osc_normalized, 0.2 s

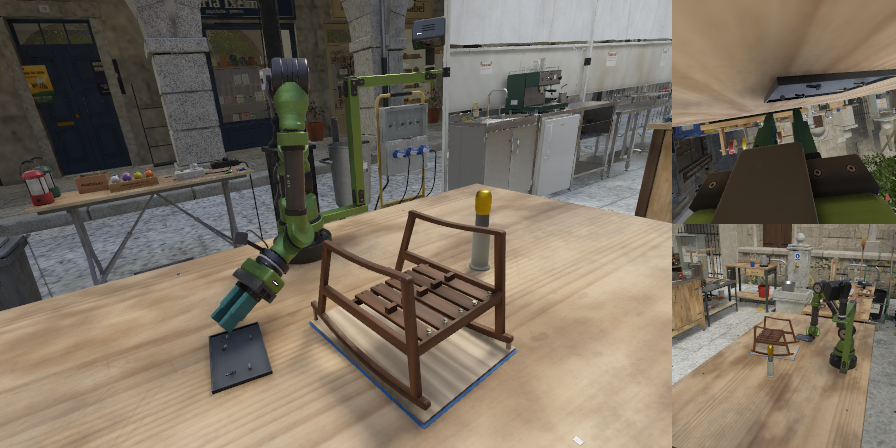R 276 -277 43, 21 -84 -50, 97 25 0, 25. Camera 871 -317 416, -84 41 -35, 47 88 -9

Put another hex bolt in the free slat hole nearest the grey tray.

[0.002, -0.001, -0.028, 0.000, 0.000, 0.000, 0.46]
